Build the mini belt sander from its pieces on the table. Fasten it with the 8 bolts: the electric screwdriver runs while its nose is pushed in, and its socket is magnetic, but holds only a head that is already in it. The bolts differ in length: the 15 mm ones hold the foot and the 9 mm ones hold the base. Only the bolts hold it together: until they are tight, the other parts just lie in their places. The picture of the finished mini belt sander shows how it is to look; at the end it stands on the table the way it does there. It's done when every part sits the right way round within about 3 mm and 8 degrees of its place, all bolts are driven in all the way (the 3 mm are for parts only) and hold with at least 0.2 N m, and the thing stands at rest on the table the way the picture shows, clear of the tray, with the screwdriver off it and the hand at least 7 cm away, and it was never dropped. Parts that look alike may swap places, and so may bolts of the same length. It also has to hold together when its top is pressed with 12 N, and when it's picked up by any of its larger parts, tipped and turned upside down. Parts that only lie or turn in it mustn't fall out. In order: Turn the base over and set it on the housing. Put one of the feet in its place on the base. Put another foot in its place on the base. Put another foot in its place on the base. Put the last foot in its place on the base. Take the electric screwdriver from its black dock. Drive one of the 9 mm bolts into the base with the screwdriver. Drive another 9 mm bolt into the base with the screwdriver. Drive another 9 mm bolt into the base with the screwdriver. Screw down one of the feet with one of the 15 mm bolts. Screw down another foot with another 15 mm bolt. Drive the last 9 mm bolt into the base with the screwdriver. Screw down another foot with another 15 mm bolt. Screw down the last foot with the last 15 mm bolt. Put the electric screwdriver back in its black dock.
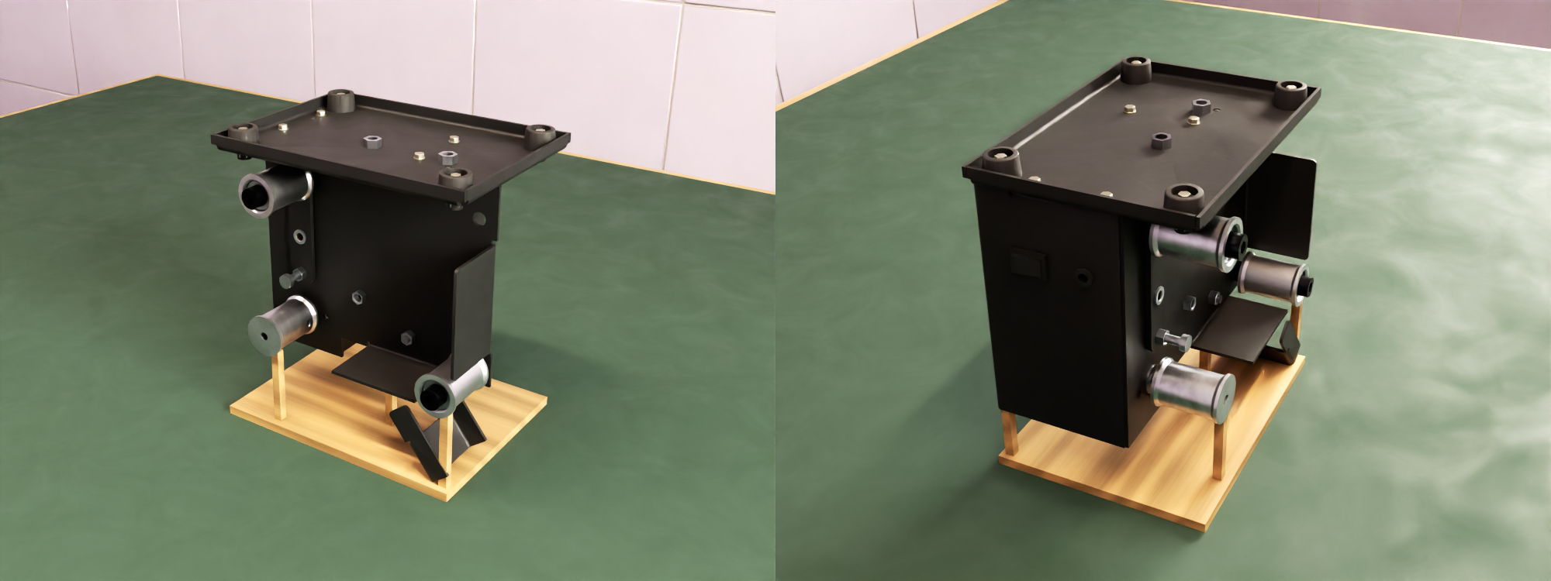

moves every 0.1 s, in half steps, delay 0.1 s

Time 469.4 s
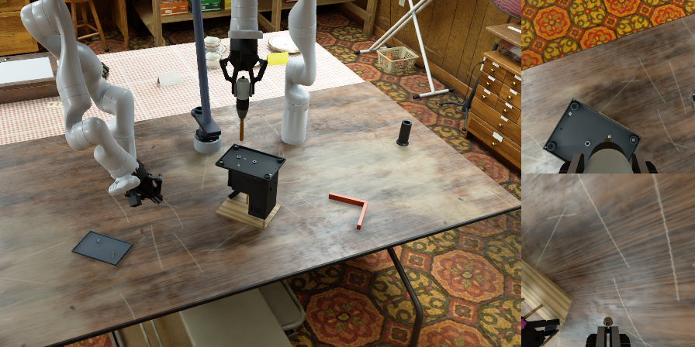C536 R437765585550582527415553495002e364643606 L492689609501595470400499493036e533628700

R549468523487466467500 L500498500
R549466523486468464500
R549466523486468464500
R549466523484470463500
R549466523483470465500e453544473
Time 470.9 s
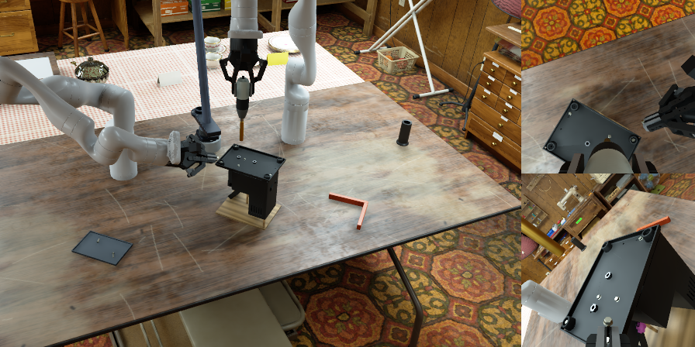C536 R475741604582535545514564425002e339684581 L492689609501595470400499493036e533628700

R543492525485488471500
R541496525487492474500
R536500521490494481500
R533502519494498487500
R526504515
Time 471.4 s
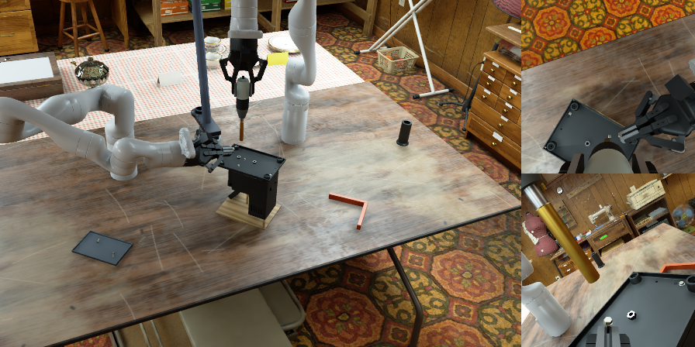C536 R486739609585521549534549420002e343702571 L492689609501595470400499493036e533628700

R519504511
R512504507
R508504507
hold
R502500501
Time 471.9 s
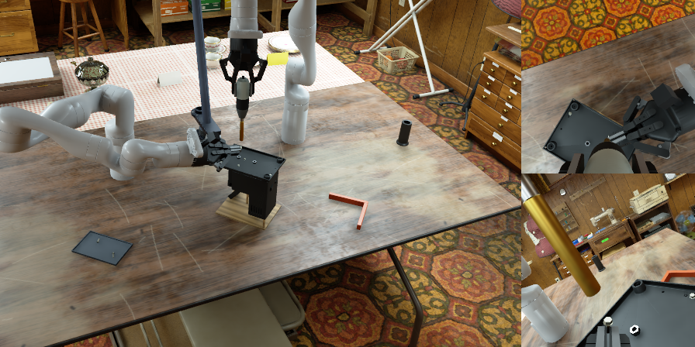C536 R490740612585520549535548419002e346703569 L492689609501595470400499493036e533628700

hold
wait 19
L499500502
L500506504
L501514507
L501520507
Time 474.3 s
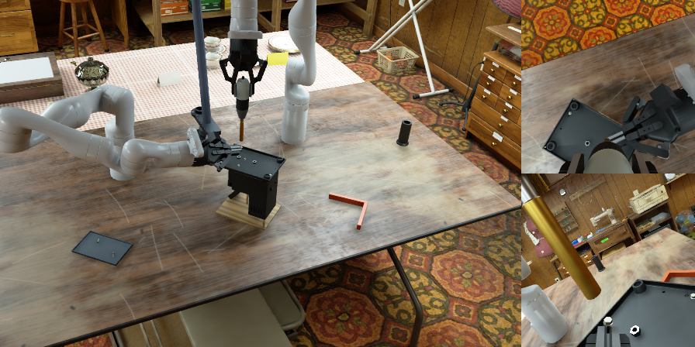C536 R490740612585520548535548419002e346703569 L492690609501595470400499493036e533628700

L501522507
L500520504
L499514502
L500510500
L500508500
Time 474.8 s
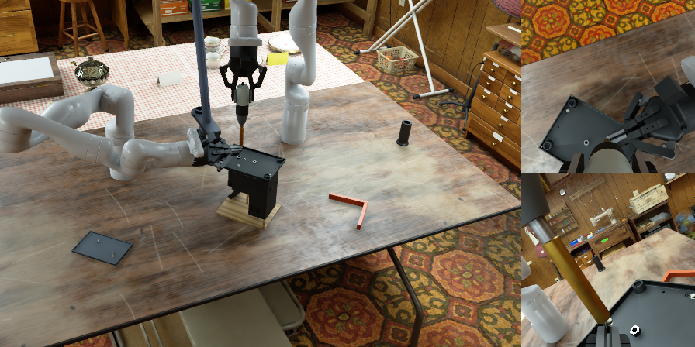C536 R490740612585520548535548419002e346703569 L492695610501595470400499493036e534628702

L501506498
R500498500498498499500 L503504499
hold
R501498498490500494500 L503504499
R501498498476500489500 L504504498
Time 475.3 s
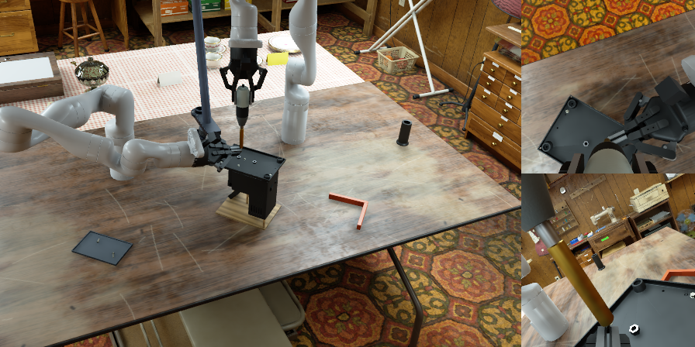C536 R490740612585521549535547419002e346703569 L492696610501595469400499493036e534627702

R500498496464500482500 L501504498
R500498496457500478507 L501502498501500498500
R500498496457500478500 L498502499
R500496496463500481500 L499502502
R500498496475500483500 L499502502498496499500
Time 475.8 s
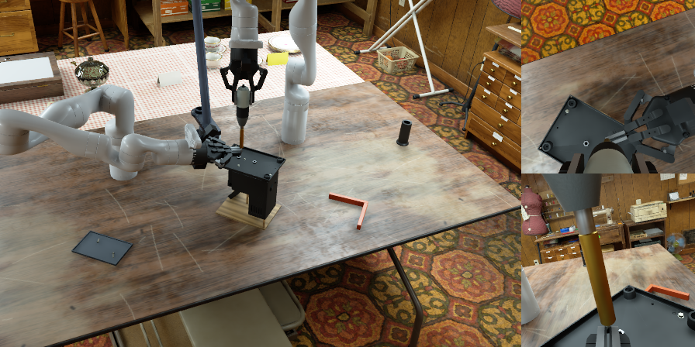C536 R491740611588522541540511409003e343706570 L492696610501596471400499493036e534628701

R501500498490500485500 L499500502498492499500
R501502498502500485500 L500500500500480500500
R501502503508500482500 L500500500503466499500
R502502501509502480500 L498502499500458500500
R503502499509502480500 L500502500500454500500
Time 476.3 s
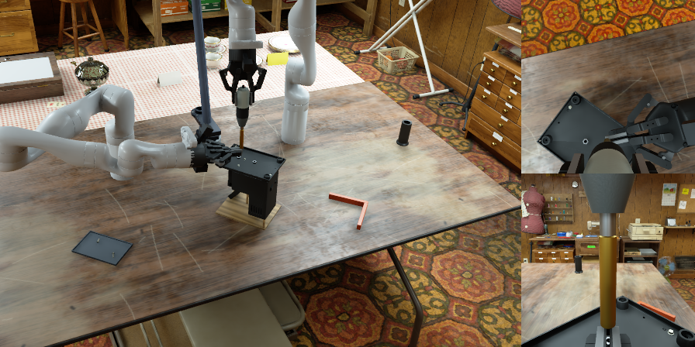C536 R491741611591511540540501408003e340726569 L493697610507595471403499475036e530629699

R504500500507500483500 L500502500500452500500e465510480
R504500500506500490500 L500502500500452500500
L497502501500454500500
R502500501502500497500 L496502500501452503500
L497502498501452503500
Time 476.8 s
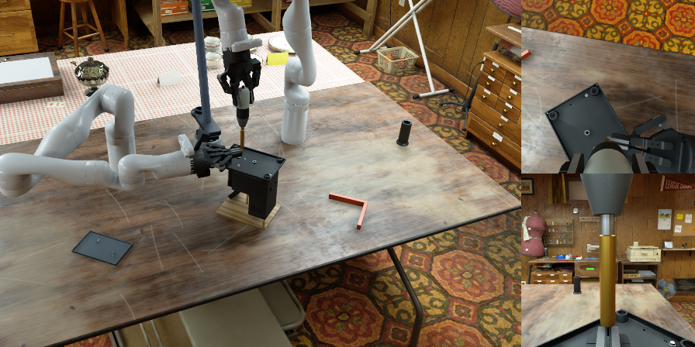C536 R492741610592500540540501408001e340740569 L494697610520595476422500437036e522632693

L496502500500454504500
L496502500498464503500
L496502500498474503500
L496502500501486503500
hold
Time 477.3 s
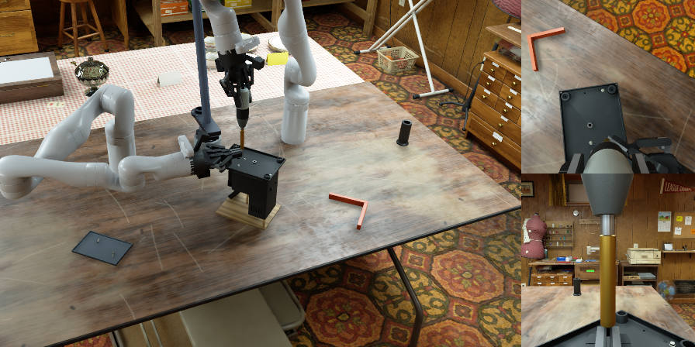C536 R492741610592499540540501408002e340741570 L494697610526595483448500415036e516636687

hold
R500498500
hold
R500498500500500500500
hold
R502496501
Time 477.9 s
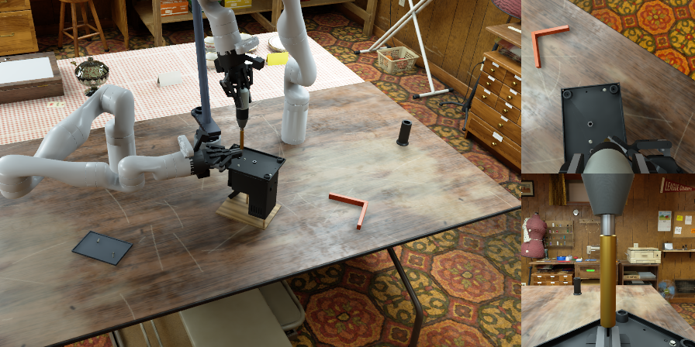C536 R492741610592499540540501408002e340741570 L494697610526595484448500414036e516636687

hold
hold
R502498501
L498502499
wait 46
R502498501500500500511
hold
hold
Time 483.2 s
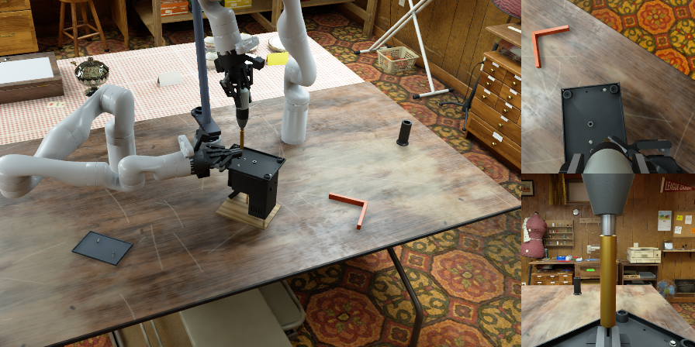C536 R492741611592499540540501408013e340740569 L494697609526595484448500414036e516636687

hold
hold
hold
R497500498
R490500497
